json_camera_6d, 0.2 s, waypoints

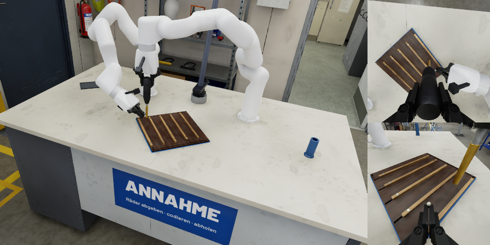R -227 -49 1453, 75 66 5, -35 46 -82, 2. L -170 -191 1284, -7 85 51, -96 -20 20, 35. Camera 805, 7 -85 -52
{"right": {"position": [-0.227, -0.049, 1.453], "rotation": [0.558, -0.598, -0.575, -0.351, 0.458, -0.817], "gripper": 0.002}, "left": {"position": [-0.170, -0.191, 1.284], "rotation": [-0.273, 0.480, -0.833, -0.960, -0.197, 0.201], "gripper": 0.035}}

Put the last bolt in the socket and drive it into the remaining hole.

{"right": {"position": [-0.228, -0.049, 1.453], "rotation": [0.559, -0.597, -0.575, -0.351, 0.458, -0.817], "gripper": 0.000}, "left": {"position": [-0.178, -0.223, 1.311], "rotation": [-0.248, 0.486, -0.838, -0.966, -0.184, 0.179], "gripper": 0.000}}
